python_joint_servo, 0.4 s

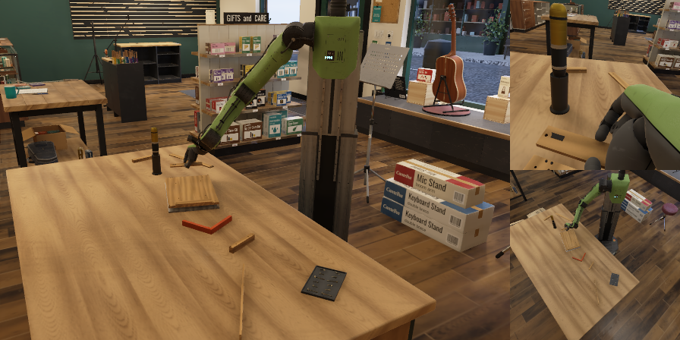R joints -11 41 66 -86 161, 207 -628 84, 10 -47 -88, -91 -40 11, 12, tips 17 28 107, 17 64 108, 6 45 63, -10 43 56. Torso joints 863. Base. Camera 1997 10 750, -93 -16 -34, -18 98 1
arm.servo_j([-0.185, 0.712, 1.157, -1.503, 2.809])
arm.gripper.move(0.012)
arm.move_thumb(0.017, 0.028, 0.107)
arm.move_index(0.017, 0.064, 0.108)
arm.move_middle(0.006, 0.045, 0.063)
arm.move_ring(-0.010, 0.043, 0.056)
torso.move(0.863)
base.move(0.000, 0.000, 0.000)

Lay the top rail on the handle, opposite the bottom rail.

arm.servo_j([-0.144, 0.662, 1.011, -1.305, 2.847])
arm.gripper.move(0.000)
arm.move_thumb(0.017, 0.032, 0.104)
arm.move_index(0.019, 0.056, 0.105)
arm.move_middle(0.006, 0.044, 0.063)
